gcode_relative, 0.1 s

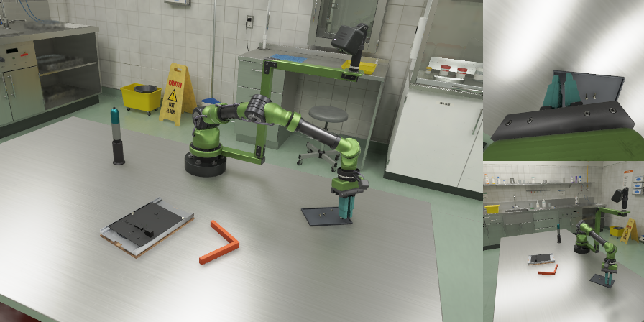R 118 578 34, 13 15 -98, 75 -67 0, 12. Camera 1200 601 703, -84 -31 -44, -38 92 7

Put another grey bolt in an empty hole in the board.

G91 G1 X-0.6 Y0.1 Z-4.7 A0.0 B0.0 C0.7 S12.0
